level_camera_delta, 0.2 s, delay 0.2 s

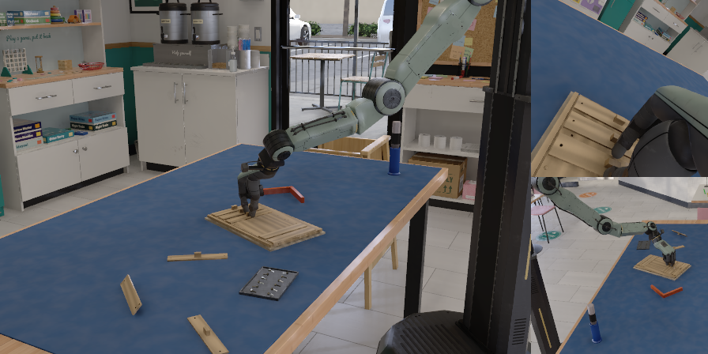R -53 598 1698, -5 100 2, -48 -4 88, 5, tips 19 39 149, 21 72 150, 8 53 80, -13 51 73. Base. Camera 637, 0 28 96, 100 1 0

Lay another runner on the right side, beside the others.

R500481500500500500499t500500500i500500500m500499508r500498507
